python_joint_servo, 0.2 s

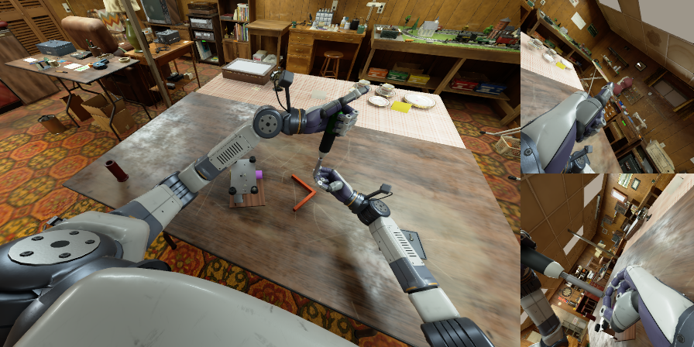R joints 28 22 -40 75 141 -48 -7, 547 12 182, -36 91 20, 93 37 0, 0, tips 18 40 106, 19 54 107, 6 45 62, -10 43 56, -22 42 51. L joints 44 25 -37 108 81 -38 64, 531 -60 411, -26 -96 -4, -96 26 -4, 0, tips 65 -95 79, 22 -35 63, 5 -32 65, -11 -31 64, -28 -42 73. Torso joints 702. Base. Head 22 49. Camera 122 29 650, 60 24 -76, 37 -93 0
right.servo_j([0.491, 0.388, -0.696, 1.306, 2.455, -0.833, -0.125])
right.gripper.move(0.000)
right.move_thumb(0.018, 0.040, 0.106)
right.move_index(0.019, 0.054, 0.107)
right.move_middle(0.006, 0.045, 0.062)
right.move_ring(-0.010, 0.043, 0.056)
right.move_little(-0.022, 0.042, 0.051)
left.servo_j([0.776, 0.438, -0.641, 1.891, 1.406, -0.667, 1.124])
left.gripper.move(0.000)
left.move_thumb(0.065, -0.095, 0.079)
left.move_index(0.022, -0.035, 0.063)
left.move_middle(0.005, -0.032, 0.065)
left.move_ring(-0.011, -0.031, 0.064)
left.move_little(-0.028, -0.042, 0.073)
torso.move(0.702)
base.move(0.000, 0.000, 0.000)
head.move(0.384, 0.862)

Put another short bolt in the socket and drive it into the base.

right.servo_j([0.483, 0.380, -0.692, 1.286, 2.454, -0.847, -0.142])
right.move_thumb(0.021, 0.050, 0.101)
right.move_index(0.022, 0.041, 0.098)
right.move_middle(0.006, 0.044, 0.063)
right.move_ring(-0.010, 0.042, 0.056)
right.move_little(-0.021, 0.041, 0.051)
left.servo_j([0.775, 0.437, -0.640, 1.892, 1.408, -0.665, 1.122])
left.move_thumb(0.064, -0.096, 0.080)
left.move_index(0.022, -0.039, 0.059)
left.move_middle(0.005, -0.036, 0.058)
left.move_ring(-0.012, -0.034, 0.060)
left.move_little(-0.028, -0.041, 0.072)
head.move(0.382, 0.862)
